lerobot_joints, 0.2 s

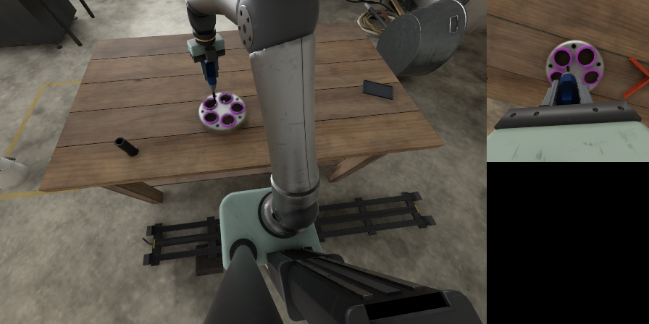R joints -19 27 1 84 3 69 -2, 560 193 196, -2 5 -100, 34 -94 -5, 33. Torso joints 402. Base. Camera -9 143 630, 40 -5 -91, -13 -99 0
{"j1.pos": -18.6, "j2.pos": 27.1, "j3.pos": 0.7, "j4.pos": 84.0, "j5.pos": 3.2, "j6.pos": 69.4, "j7.pos": -1.8, "grip.pos": 30, "t1.pos": 402.4, "forward.pos": 0.0, "left.pos": 0.0, "turn_left.pos": 0.0}

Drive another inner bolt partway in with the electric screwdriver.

{"j1.pos": -21.3, "j2.pos": 27.9, "j3.pos": 0.0, "j4.pos": 82.7, "j5.pos": -0.1, "j6.pos": 69.9, "j7.pos": 1.4, "grip.pos": 21, "t1.pos": 402.5, "forward.pos": 0.0, "left.pos": -0.2, "turn_left.pos": 0.0}
